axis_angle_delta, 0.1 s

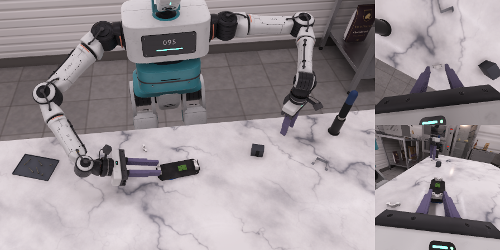R 484 -104 804, -6 94 -34, 100 6 0, 34. L 367 457 794, 0 0 -100, 62 -78 0, 48. Base. Camera 1164 -101 1821, -65 11 -76, 16 99 0

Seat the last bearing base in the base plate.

right position: -0.1 0.0 -0.2; rotation: -0.95 0.30 0.11 0.2; gripper: 2.4
left position: 0.0 0.0 0.0
base: 0.0 0.0 0.0
